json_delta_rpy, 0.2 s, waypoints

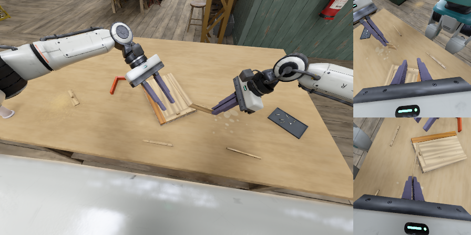R 468 -105 99, 5 49 -87, 98 12 12, 4. L 446 91 137, -33 -57 -75, -80 59 -9, 35. Base. Camera 140 10 520, 54 8 -84, 14 -99 0

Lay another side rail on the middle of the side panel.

{"right": {"position": {"x": -7.7, "y": 37.8, "z": 6.7}, "rotation": {"roll": -3.8, "pitch": -11.0, "yaw": 13.9}, "grip": 0.00}, "left": {"position": {"x": -7.4, "y": 1.8, "z": 0.3}, "rotation": {"roll": -5.8, "pitch": 6.2, "yaw": 2.0}}}
